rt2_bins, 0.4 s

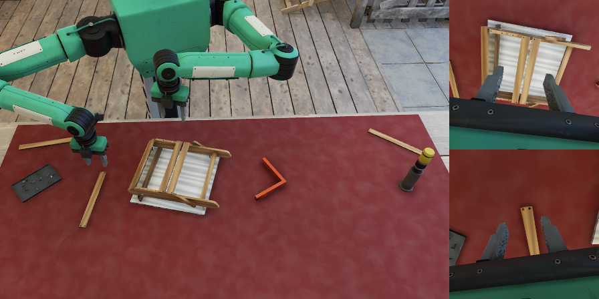R 373 -380 74, -1 0 -100, 50 87 0, 49. L 429 -96 245, -1 0 -100, 58 81 0, 60. Base. Camera 1300 -302 1136, -58 26 -77, 40 91 1

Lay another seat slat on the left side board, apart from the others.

0 145 120 104 128 128 128 168 128 128 128 128 128 128 116 128 128 128
